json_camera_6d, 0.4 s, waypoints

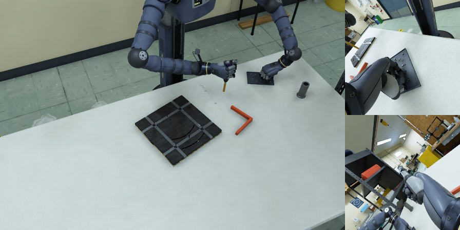R 318 -256 1659, 91 -39 17, 38 60 -70, 0, tips 66 95 80, 21 38 74, 5 33 66, -11 31 64, -29 43 73. L 535 -206 1959, -1 64 77, 100 -1 2, 0, tips 17 -40 106, 19 -53 108, 7 -44 74, -10 -40 65, -21 -39 59. Base. Camera 1369, 0 -64 -77
{"right": {"position": [0.318, -0.256, 1.659], "rotation": [-0.172, -0.701, -0.692, 0.385, 0.598, -0.703], "gripper": 0.000, "thumb": [0.066, 0.095, 0.080], "index": [0.021, 0.038, 0.074], "middle": [0.005, 0.033, 0.066], "ring": [-0.011, 0.031, 0.064], "little": [-0.029, 0.043, 0.073]}, "left": {"position": [0.535, -0.206, 1.959], "rotation": [-0.023, -0.765, 0.643, 1.000, -0.013, 0.019], "gripper": 0.000, "thumb": [0.017, -0.040, 0.106], "index": [0.019, -0.053, 0.108], "middle": [0.007, -0.044, 0.074], "ring": [-0.010, -0.040, 0.065], "little": [-0.021, -0.039, 0.059]}, "base": [0.000, 0.000, 0.000]}

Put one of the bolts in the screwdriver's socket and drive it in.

{"right": {"position": [0.318, -0.256, 1.659], "rotation": [-0.168, -0.704, -0.690, 0.386, 0.598, -0.703], "gripper": 0.000, "thumb": [0.064, 0.096, 0.080], "index": [0.021, 0.038, 0.070], "middle": [0.005, 0.035, 0.063], "ring": [-0.012, 0.031, 0.062], "little": [-0.029, 0.043, 0.072]}, "left": {"position": [0.535, -0.214, 1.950], "rotation": [-0.023, -0.765, 0.643, 1.000, -0.014, 0.019], "gripper": 0.001, "thumb": [0.018, -0.042, 0.105], "index": [0.020, -0.050, 0.106], "middle": [0.007, -0.044, 0.069], "ring": [-0.010, -0.040, 0.060], "little": [-0.021, -0.040, 0.055]}, "base": [0.000, 0.000, 0.000]}
